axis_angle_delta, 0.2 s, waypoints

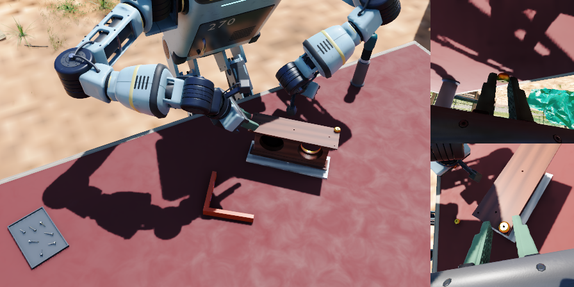R 487 -158 921, 0 71 -71, 100 -2 -2, 30. L 338 141 794, -35 59 -73, -86 -51 1, 17. Base. Camera 1165 -598 1727, -60 30 -74, 44 90 0

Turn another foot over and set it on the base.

right position: 0.3 -0.5 2.1; rotation: 0.13 0.71 -0.69 10.1; gripper: 3.4
left position: 1.1 -1.2 2.8; rotation: -0.85 -0.45 0.28 7.1; gripper: 0.0
